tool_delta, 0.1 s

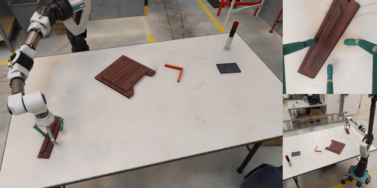R -451 1000 571, -3 100 0, 100 4 -7, 80, tips 0 -47 200, 40 23 200, -40 23 200. Base. Camera 1783, 1 76 66, 100 -1 0

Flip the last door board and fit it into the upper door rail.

R500499509500500500501t500501500i500500500m500500500 B500500500
